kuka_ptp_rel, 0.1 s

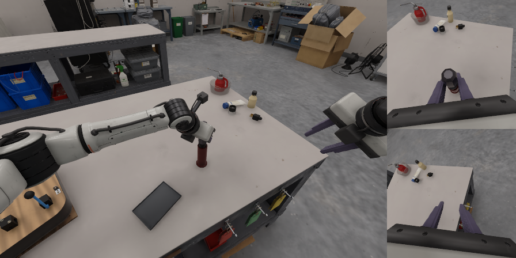R joints 42 60 -26 121 56 -95 94, 511 -342 256, 53 -5 -85, -71 -58 -41, 50. L joints 72 17 -82 80 51 -59 38, 630 -24 146, 52 -30 -80, -50 -86 -1, 31. Torso joints 383. Base. Camera 155 3 600, 75 2 -66, 3 -100 0

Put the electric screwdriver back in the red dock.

L: PTP_REL {A1 -0.13, A2 -0.11, A3 -0.05, A4 -0.17, A5 -0.12, A6 0.14, A7 0.01}
L: GRIP(21.1)
